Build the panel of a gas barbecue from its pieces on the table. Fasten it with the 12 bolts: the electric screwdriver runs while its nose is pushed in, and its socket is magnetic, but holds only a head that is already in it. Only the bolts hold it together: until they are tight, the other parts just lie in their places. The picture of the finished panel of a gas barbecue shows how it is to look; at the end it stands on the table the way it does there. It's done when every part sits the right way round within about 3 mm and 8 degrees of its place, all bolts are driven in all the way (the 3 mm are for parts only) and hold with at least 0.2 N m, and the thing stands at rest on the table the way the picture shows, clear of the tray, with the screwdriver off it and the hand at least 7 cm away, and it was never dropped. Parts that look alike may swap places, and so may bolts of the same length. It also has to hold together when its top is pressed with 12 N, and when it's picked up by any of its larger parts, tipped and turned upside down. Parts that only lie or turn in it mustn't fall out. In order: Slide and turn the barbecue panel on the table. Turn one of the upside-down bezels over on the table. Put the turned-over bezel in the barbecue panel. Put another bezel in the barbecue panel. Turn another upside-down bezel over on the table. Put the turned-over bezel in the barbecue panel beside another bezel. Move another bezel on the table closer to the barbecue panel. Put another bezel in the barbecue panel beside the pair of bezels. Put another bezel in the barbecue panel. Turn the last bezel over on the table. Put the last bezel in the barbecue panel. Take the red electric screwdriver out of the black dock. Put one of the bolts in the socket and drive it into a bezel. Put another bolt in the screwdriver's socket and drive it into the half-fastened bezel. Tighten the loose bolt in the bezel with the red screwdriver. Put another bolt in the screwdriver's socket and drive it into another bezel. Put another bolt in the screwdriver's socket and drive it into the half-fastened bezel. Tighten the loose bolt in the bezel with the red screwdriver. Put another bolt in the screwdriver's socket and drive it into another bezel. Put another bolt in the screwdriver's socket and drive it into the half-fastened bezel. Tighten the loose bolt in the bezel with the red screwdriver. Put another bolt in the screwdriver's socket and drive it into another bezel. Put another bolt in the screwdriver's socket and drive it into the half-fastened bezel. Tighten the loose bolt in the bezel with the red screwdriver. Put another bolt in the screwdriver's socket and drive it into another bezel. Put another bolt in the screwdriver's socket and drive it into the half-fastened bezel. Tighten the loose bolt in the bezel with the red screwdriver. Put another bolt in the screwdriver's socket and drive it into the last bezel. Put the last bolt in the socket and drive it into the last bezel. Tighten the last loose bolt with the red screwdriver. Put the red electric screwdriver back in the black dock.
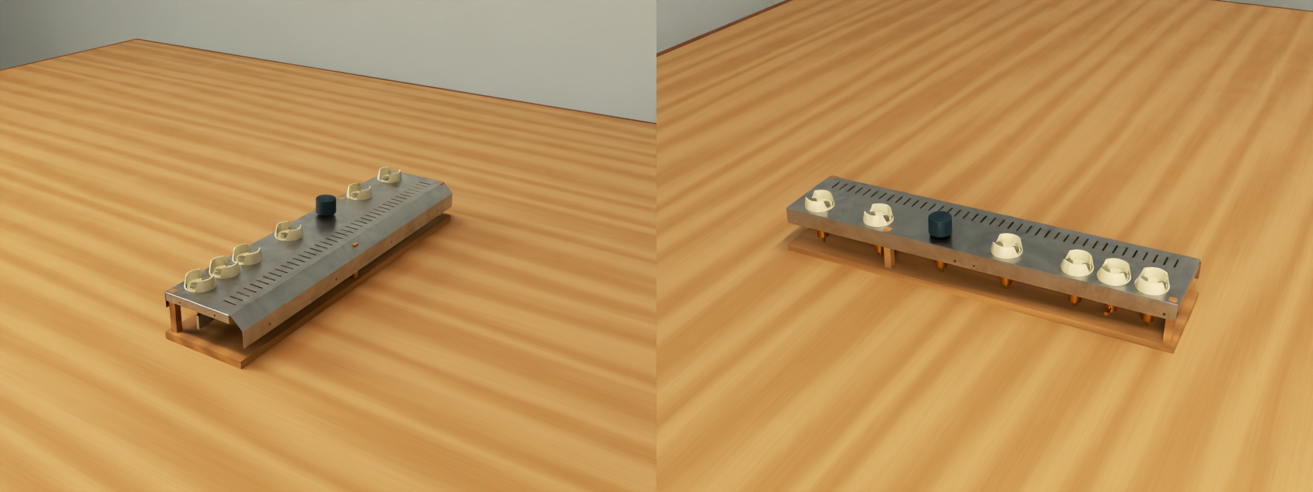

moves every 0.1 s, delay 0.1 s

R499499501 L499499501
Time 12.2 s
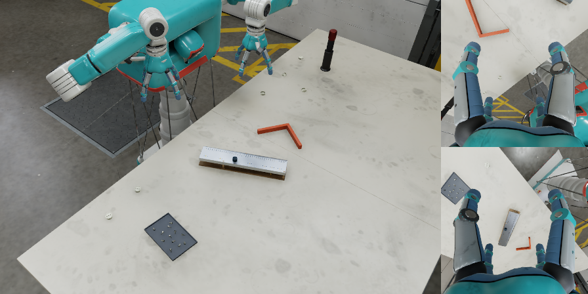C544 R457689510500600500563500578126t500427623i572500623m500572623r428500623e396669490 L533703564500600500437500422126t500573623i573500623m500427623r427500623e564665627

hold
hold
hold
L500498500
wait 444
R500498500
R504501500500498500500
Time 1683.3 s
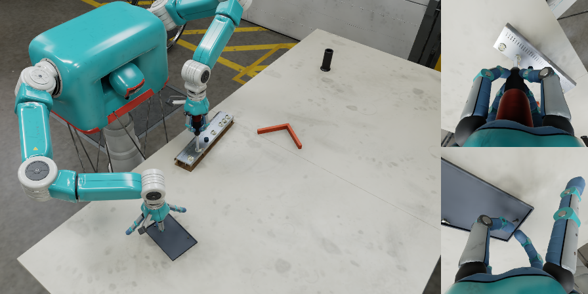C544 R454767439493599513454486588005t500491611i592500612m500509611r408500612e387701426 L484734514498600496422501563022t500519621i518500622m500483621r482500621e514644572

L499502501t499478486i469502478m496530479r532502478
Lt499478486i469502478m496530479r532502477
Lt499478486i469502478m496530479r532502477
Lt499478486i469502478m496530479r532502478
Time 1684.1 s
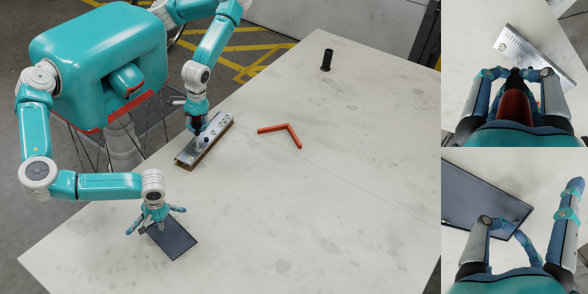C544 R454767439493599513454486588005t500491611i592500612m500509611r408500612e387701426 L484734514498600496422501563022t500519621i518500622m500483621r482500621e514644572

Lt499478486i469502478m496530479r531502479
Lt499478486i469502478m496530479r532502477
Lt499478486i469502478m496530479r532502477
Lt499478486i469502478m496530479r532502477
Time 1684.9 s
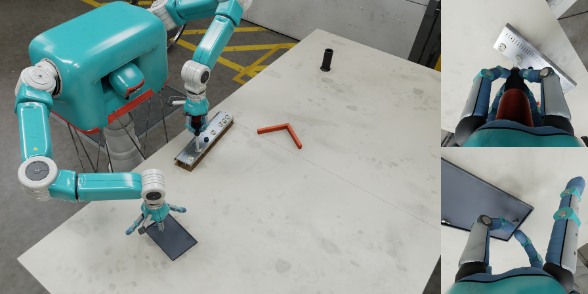C544 R454767439493599513454486588005t500491611i592500612m500509611r408500612e387701426 L483734514498600496422501563022t500519621i518500622m500483621r482500621e514644572

Lt499478486i469502478m496530479r532502477
Lt499478486i469502478m496530479r532502478
Lt499478486i469502478m496530479r532502478
Lt499478486i469502478m496530479r532502478
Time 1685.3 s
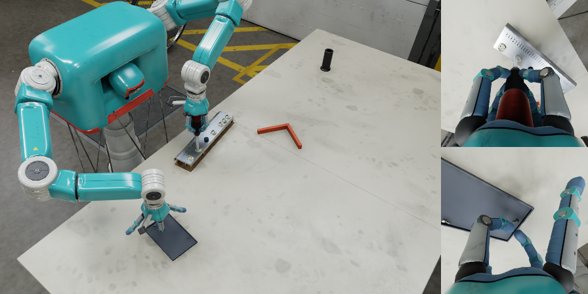C544 R454767439493599513454486588005t500491611i592500612m500509611r408500612e387701426 L483734514498600496422501563022t500519621i518500622m500483621r482500621e514644572

Lt499478486i469502478m496530479r532502477
Lt499478486i469502478m496530479r532502477
Lt499478486i469502478m496530479r532502478
Lt499478486i469502478m496530479r532502478
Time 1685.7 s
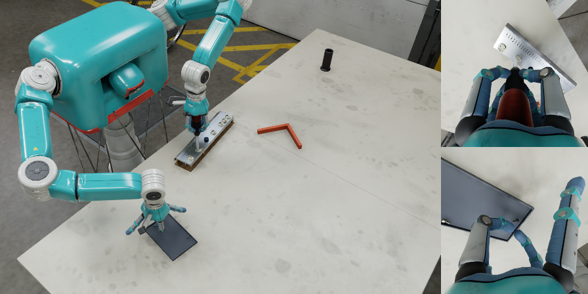C544 R454767439493599513454486588005t500491611i592500612m500509611r408500612e387701426 L483734514498600496422501563022t500519621i518500622m500483621r482500621e514644572

Lt499478486i469502478m496530479r532502478
Lt499478486i469502478m496530479r532502477
Lt499478486i469502478m496530479r532502477
Lt499478486i469502478m496530479r532502478
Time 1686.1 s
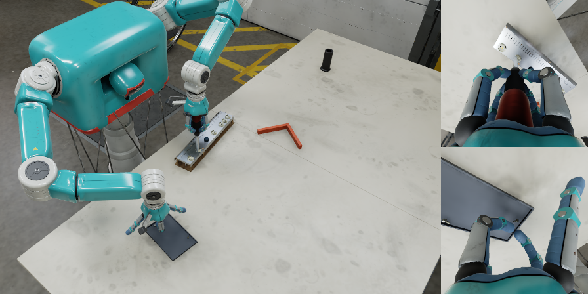C544 R454767439493599513454486588005t500491611i592500612m500509611r408500612e387701426 L483734514498600496422501563022t500519621i518500622m500483621r482500621e514644572

Lt499478486i469502478m496530479r532502478
Lt499478486i469502478m496530479r532502478
Lt499478486i469502478m496530479r532502477
Lt499478486i469502478m496530479r532502477
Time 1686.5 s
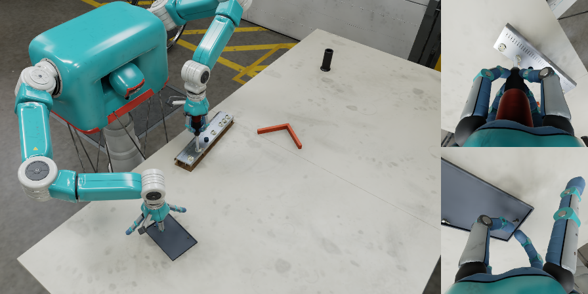C544 R454767439493599513454486588005t500491611i592500612m500509611r408500612e387701426 L483734514498600496422501563022t500519621i518500622m500483621r482500621e514644572

Lt499478486i469502478m496530479r532502478
Lt499478486i469502478m496530479r532502478
Lt499478486i469502478m496530479r532502478
Lt499478486i469502478m496530479r532502477
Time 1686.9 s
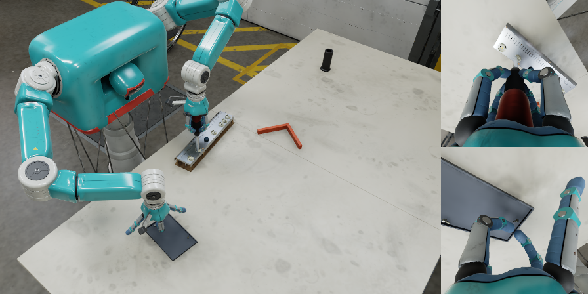C544 R454767439493599513454486588005t500491611i592500612m500509611r408500612e387701426 L483734514498600496422501563022t500519621i518500622m500483621r482500621e514644572

Lt499478486i469502478m496530479r532502477
Lt499478486i469502478m496530479r532502478
Lt499478486i469502478m496530479r532502478
Lt499478486i469502478m496530479r532502478
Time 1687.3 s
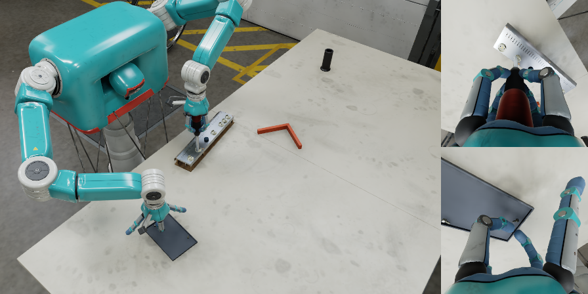C544 R454767439493599513454486588005t500491611i592500612m500509611r408500612e387701426 L483734514498600496422501563022t500519621i518500622m500483621r482500621e514644572

Lt499478486i469502478m496530479r532502477
Lt499478486i469502478m496530479r532502477
Lt499478486i469502478m496530479r532502478
Lt499478486i469502478m496530479r532502478
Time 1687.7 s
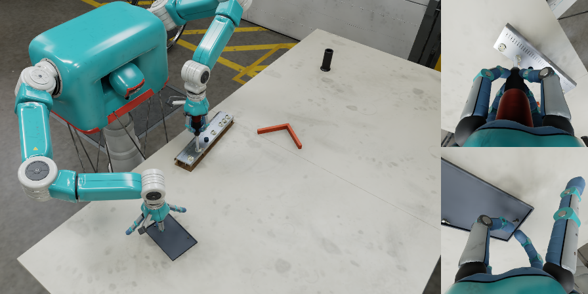C544 R454767439493599513454486588005t500491611i592500612m500509611r408500612e387701426 L483734514498600496422501563022t500519621i518500622m500483621r482500621e514644572

Lt499478486i469502478m496530479r532502478
Lt499478486i469502478m496530479r532502477
Lt499478486i469502478m496530479r532502477
Lt499478486i469502478m496530479r532502478
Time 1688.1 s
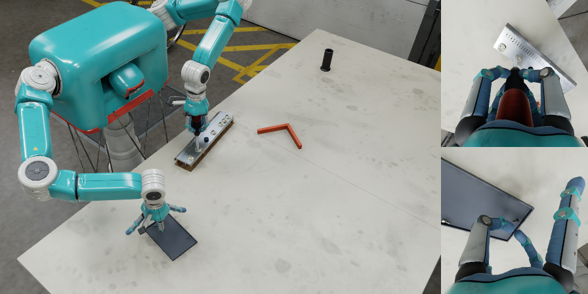C544 R454767439493599513454486588005t500491611i592500612m500509611r408500612e387701426 L483734514498600496422501563022t500519621i518500622m500483621r482500621e514644572

Lt499478486i469502478m496530479r532502478
Lt499478486i469502478m496530479r532502478
Lt499478486i469502478m496530479r532502477
Lt499478486i469502478m496530479r532502477
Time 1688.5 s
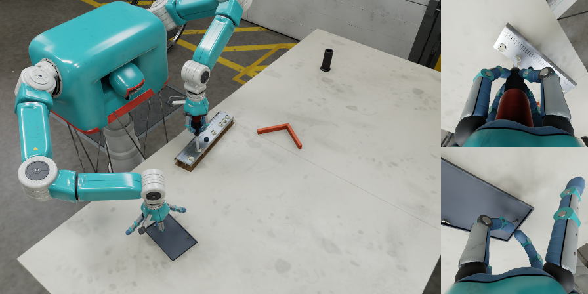C544 R454767439493599513454486588005t500491611i592500612m500509611r408500612e387701426 L483734514498600496422501563022t500519621i518500622m500483621r482500621e514644572

Lt499478486i469502478m496530479r532502478
Lt499478486i469502478m496530479r532502478
Lt499478486i469502478m496530479r532502478
Lt499478486i469502478m496530479r532502478
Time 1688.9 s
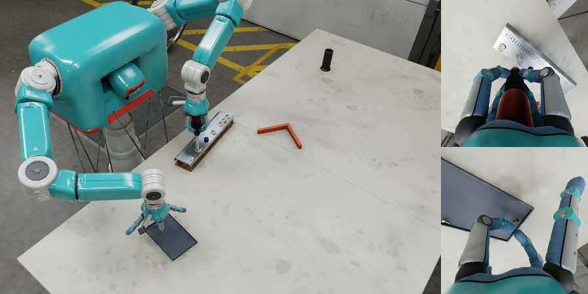C544 R454767439493599513454486588005t500491611i592500612m500509611r408500612e387701426 L483734514498600496422501563022t500519621i518500622m500483621r482500621e514644572

Lt499478486i469502478m496530479r532502478
Lt499478486i469502478m496530479r532502477
Lt499478486i469502478m496530479r532502477
L500503501t500487494i481501490m498518491r520501490
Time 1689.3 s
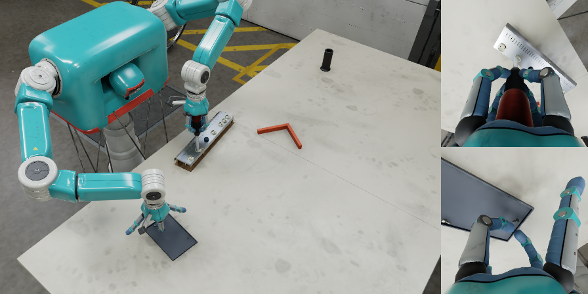C544 R454767439493599513454486588005t500491611i592500612m500509611r408500612e387701426 L483734514498600496422501563022t500519621i518500622m500483621r482500621e514644572

Lt500499499i498500499m500502499r502500499
Lt500501500i501500500m500499500r499500500
Lt500501500m500499500r499500500
Lt500496499i489500496m500510497r510500497
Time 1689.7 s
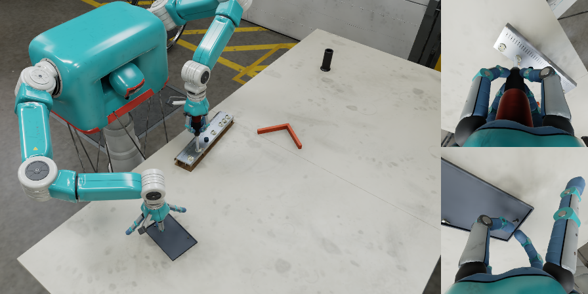C544 R454767439493599513454486588005t500491611i592500612m500509611r408500612e387701426 L483734514498600496422501563026t500521621i519500622m500482622r480500622e514645572

Lt500486494i476500487m500523488r523500488
Lt500477487i466500476m500533476r533500477
hold
Lm500532477r532500478
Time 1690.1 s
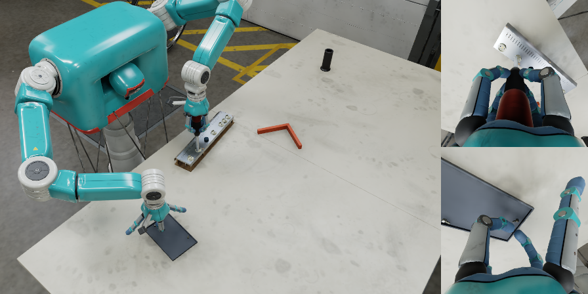C544 R454767439493599513454486588005t500491611i592500612m500509611r408500612e387701426 L484734514498600496422501563023t500519621i518500622m500483622r482500621e514645572

Li468500477
hold
hold
hold
